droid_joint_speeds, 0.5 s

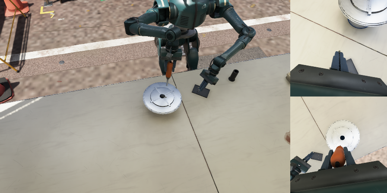R joints 108 49 -87 88 -90 99 -127, 533 -293 1081, 23 -6 -97, -26 -97 0, 32. L joints 81 16 -93 78 -99 48 -13, 564 -61 864, 28 -50 -82, -95 -29 -15, 2. Torso joints 347. Base. Camera 1240 -597 1914, -55 13 -83, 22 97 0

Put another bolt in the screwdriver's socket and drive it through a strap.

[-0.02, -0.71, -0.12, -0.59, -0.05, 0.05, 0.91, 1.00, -0.39, -0.03, 0.20, -0.18, -0.10, -0.84, -0.07, 1.00, 0.000, 0.000, 0.000, 0.000]
